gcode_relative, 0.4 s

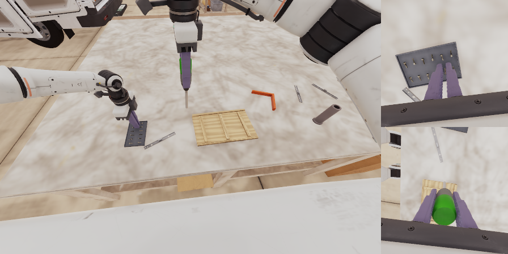R 520 -31 293, 0 0 -100, 100 3 0, 38. L 549 227 30, 0 0 -100, 100 -8 0, 9. Base. Camera 142 -8 560, 56 -6 -82, -11 -99 0

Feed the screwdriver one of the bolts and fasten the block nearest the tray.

T1 G91 G1 X0.0 Y0.0 Z0.0 A0.0 B0.0 C0.0 S27.9
T2 G91 G1 X0.2 Y-2.4 Z-12.1 A0.1 B0.2 C-0.5 S9.4
